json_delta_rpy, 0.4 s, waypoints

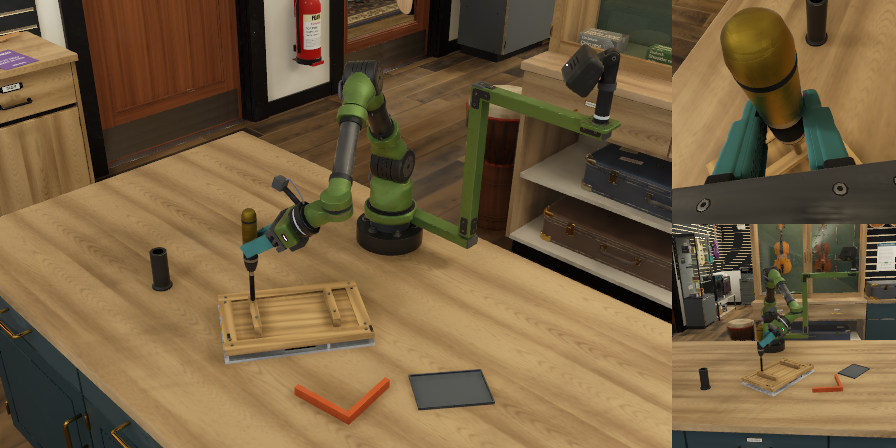R 470 35 198, 40 -72 -56, -87 -49 1, 31. Camera 1329 1145 1051, -61 -61 -50, -71 70 0

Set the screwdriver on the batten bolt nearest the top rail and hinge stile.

{"arm": {"position": {"x": 0.0, "y": -1.5, "z": -0.5}, "rotation": {"roll": -0.7, "pitch": 0.0, "yaw": -0.1}, "grip": 0.00}}
